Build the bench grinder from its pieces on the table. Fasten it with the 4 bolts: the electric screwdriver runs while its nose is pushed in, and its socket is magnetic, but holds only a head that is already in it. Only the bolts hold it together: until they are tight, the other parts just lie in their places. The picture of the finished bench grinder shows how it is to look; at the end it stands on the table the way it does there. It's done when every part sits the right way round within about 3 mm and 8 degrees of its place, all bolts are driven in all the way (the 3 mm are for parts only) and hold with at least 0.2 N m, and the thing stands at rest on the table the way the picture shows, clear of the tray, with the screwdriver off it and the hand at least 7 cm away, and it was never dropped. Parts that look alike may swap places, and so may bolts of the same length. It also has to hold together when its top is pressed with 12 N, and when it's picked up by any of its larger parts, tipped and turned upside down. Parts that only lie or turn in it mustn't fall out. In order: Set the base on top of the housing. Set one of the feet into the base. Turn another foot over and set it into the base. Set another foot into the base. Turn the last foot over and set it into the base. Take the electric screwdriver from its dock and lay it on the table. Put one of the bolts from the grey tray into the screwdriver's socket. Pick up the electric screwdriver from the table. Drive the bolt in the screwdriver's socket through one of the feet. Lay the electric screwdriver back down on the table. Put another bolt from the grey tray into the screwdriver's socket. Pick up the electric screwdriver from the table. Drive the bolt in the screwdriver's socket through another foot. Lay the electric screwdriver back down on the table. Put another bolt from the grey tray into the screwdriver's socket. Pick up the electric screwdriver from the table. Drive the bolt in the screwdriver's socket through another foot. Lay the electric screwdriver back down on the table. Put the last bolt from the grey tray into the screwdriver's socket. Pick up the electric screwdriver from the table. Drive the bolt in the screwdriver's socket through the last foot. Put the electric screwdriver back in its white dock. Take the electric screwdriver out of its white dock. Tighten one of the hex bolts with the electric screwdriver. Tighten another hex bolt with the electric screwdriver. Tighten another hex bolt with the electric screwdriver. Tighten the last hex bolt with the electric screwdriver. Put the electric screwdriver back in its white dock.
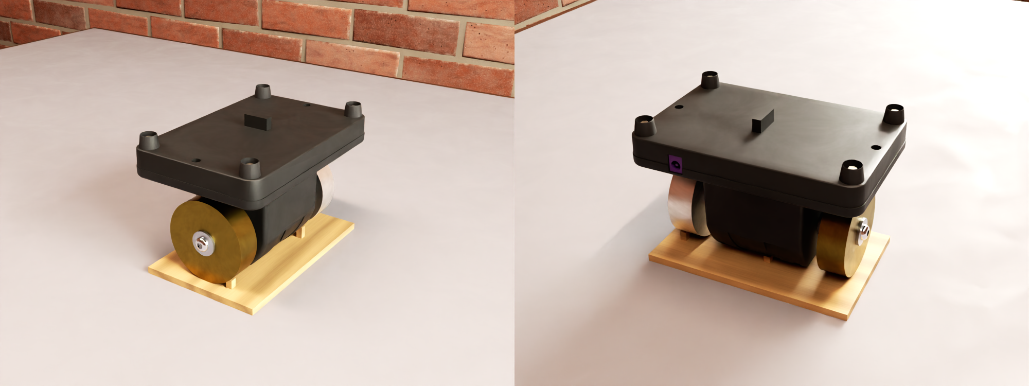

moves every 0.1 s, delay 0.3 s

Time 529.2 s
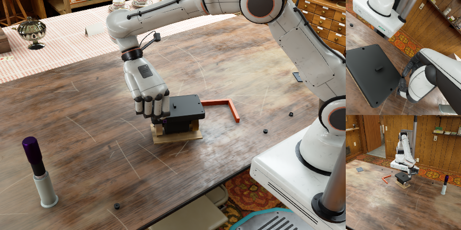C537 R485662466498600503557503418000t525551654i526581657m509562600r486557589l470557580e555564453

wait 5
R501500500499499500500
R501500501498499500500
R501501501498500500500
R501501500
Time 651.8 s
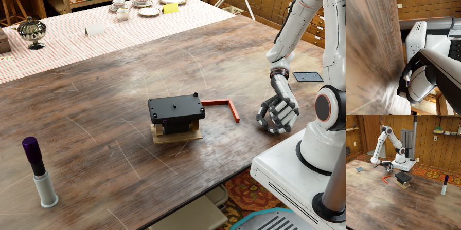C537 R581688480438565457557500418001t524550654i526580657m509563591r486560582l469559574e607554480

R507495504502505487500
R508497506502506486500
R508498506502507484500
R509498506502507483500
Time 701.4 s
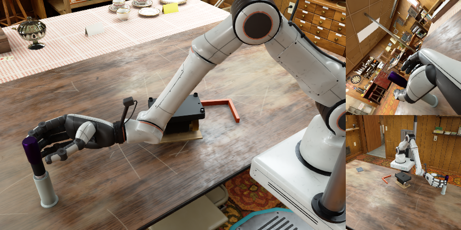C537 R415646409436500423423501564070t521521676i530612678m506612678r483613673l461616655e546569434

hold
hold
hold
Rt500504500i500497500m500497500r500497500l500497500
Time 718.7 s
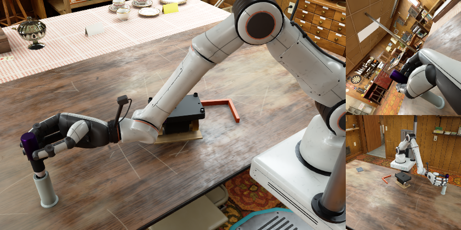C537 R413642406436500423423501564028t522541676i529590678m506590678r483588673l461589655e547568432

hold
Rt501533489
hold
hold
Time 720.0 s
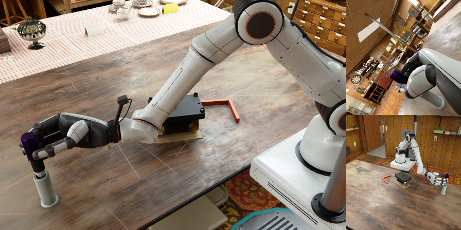C537 R413642406436500423423500564028t522541676i529590678m506590678r483588672l461589655e547568432

hold
hold
Rr501495498
hold
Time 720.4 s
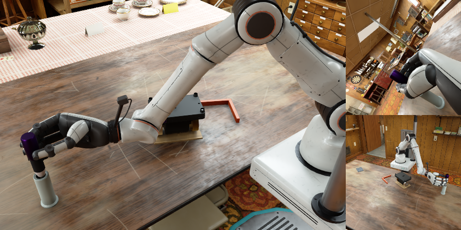C537 R413642406436500423423500564028t522541676i529590678m506590678r483588672l461589655e547568432

hold
Rr500496499
hold
hold
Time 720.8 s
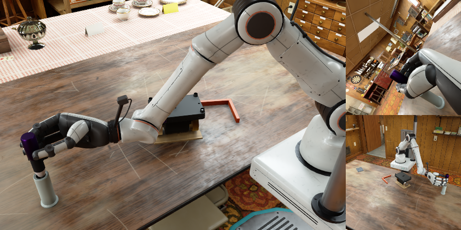C537 R413642406436500423423500564028t522541676i529590678m506590678r483588672l461589655e547568432

Rm500490496
Rr501495498
hold
hold
Rr500496499
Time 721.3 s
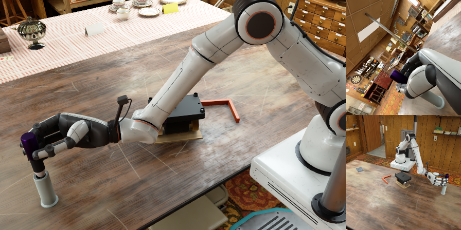C537 R413642406436500423423500564028t522541676i529590678m505590678r483588672l461589655e547568432

hold
hold
hold
hold
hold
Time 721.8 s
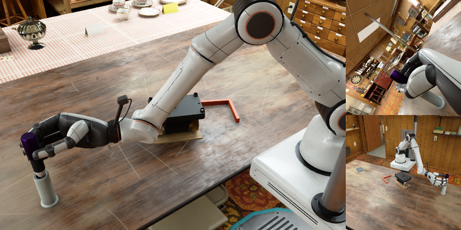C537 R413642406436500423423500564028t522541676i529590678m505590678r483588672l461589655e547568432

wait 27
R501494500
R501489500
R501481500
R502474499
R502467499t500533489
R502463499
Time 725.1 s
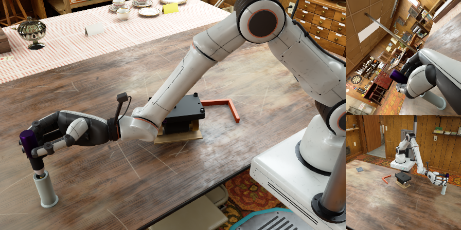C537 R413638406436500423423501564028t522541676i529590678m505590678r482588672l461589655e549566432

R501461501
R501463502501501500500
R500466506502502498500t501533489
R499472510503502495500r501495498
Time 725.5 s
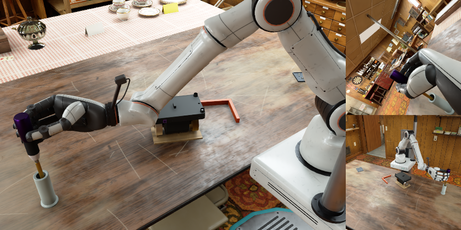C537 R413625406436500423423501564028t522541676i529590678m505590678r482588672l461589655e555560432

R497480517504503493500
R497486524506505491500
R501491530507507489500r500496499
R506492533508507488500
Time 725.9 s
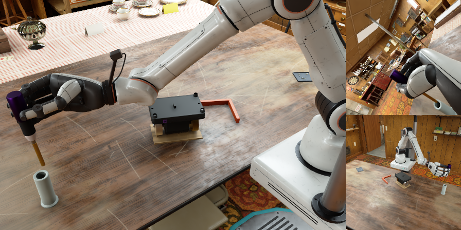C537 R412613410434506425425503566028t522541676i529590678m505590678r483588672l461589655e564554432

R513495536507508489500
R519495539506509490500r501495498
R524497539503510490500
R528496541501511490500
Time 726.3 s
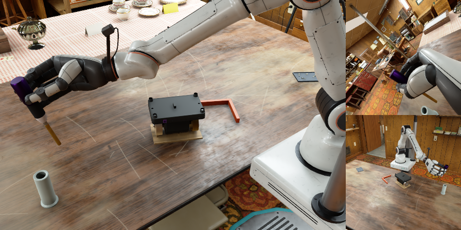C537 R414611426429527435434508575028t522541676i529590678m505590678r482588673l461589655e574548434

R530498540499512490500r500496499
R532497540496513491500
R533498537495513492500
R534498537495514492500r500495498
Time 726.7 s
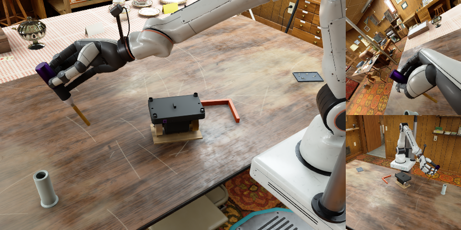C537 R424611442425538446447515584028t522541676i529590678m505590678r483588672l461589655e584544435

R535498535495513492500m501490497
R536498535496513492500
R538497534498512492500
R537497532500511491500
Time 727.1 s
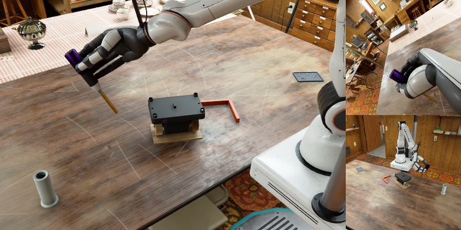C537 R438611460420544459468527591028t521541676i529590678m505590678r482588672l461589655e596541434

R538497532501510491500
R538498531502510491500
R538498530502510491500
R539498529502510491500
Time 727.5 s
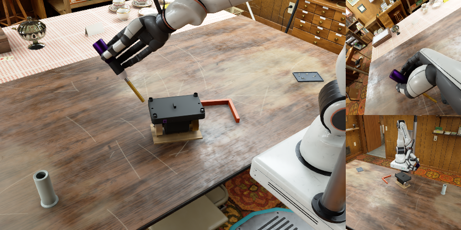C537 R457610477420554474491532594028t522541676i529590678m505590678r482588672l461589655e609539432

R540498528502510491500m500490496
R542498528502511490500
R541498527502511490500
R540498526502511491500t501532489
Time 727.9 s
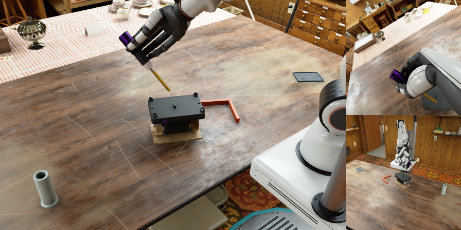C537 R475610491425565488510529595028t521541676i529590678m505590678r482588672l461589655e617539429

R541498525501512491500
R543499524501512490500
R544498523501513490500
R545498523500514490500
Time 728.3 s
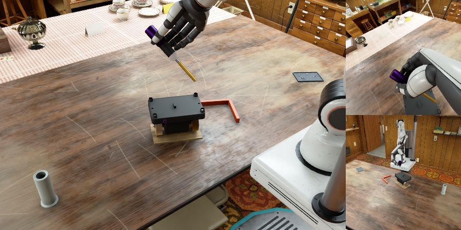C537 R491610501432574500527525593028t521541676i529590678m505590678r482588672l461589655e621540427

R544498522500514490500
R543500522499514489500
R542503522499515490500i500481493
R540506523499514490500
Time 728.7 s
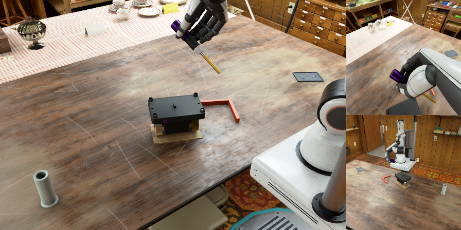C537 R514610513446583514550519584027t521541676i529590678m505590678r482588672l461589655e625540424

R536511523498513491500
R534516525497513492500
R532521527496512492500
R531524528496511493500
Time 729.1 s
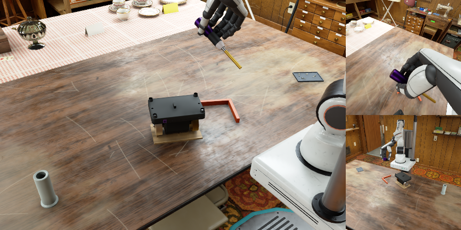C537 R533613523461590521569513571027t521541676i530590677m505590678r482588672l461589655e622540424

R530525529496511494500r501495499
R530526529496511494500
R530526530496511494500
R529525530496511494500r501494498
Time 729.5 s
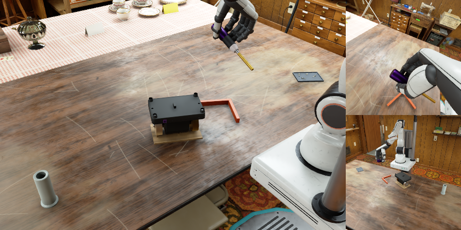C537 R547623535473594521581510558027t521541676i530590677m505590678r482588672l461589655e614539429

R530525530496510494500
R531525530496510495500i499482494
R531525529496510496500
R531525528496510496500
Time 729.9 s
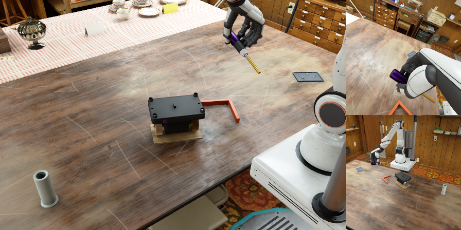C537 R561634548484597517590507543027t522541676i530590677m505590678r483588673l461589655e605540440

R531525528497510496500
R531526529497510496500
R531525528497509497500
R530524528498509498500
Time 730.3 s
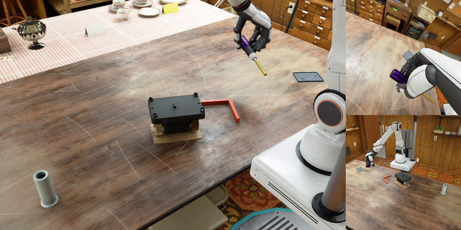C537 R576645560492599513596505528027t522541676i530590677m505590678r483587673l461589655e599544455

R531525528498509498500
R531526529498508498500
R531525528499508498500
R531524527500508498500r500495498
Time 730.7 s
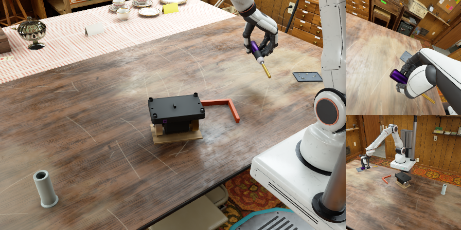C537 R588655571496600509599503516027t522541676i529590677m505590678r483587673l461589655e596548466

R529524526500507499500
R528524525500507499500
R524524520500506499500
R518524514501504499500
